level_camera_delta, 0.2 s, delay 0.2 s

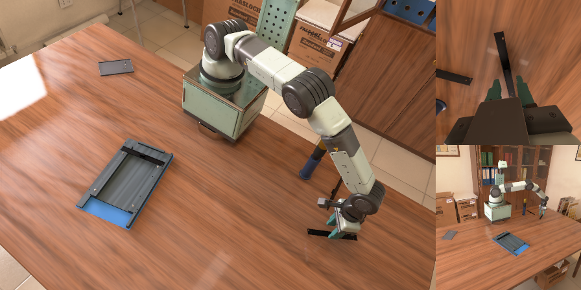R 488 902 404, 0 100 0, -8 0 -100, 35. Camera 1703, 10 78 62, 99 -12 0

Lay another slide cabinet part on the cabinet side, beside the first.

R501522500499500499503
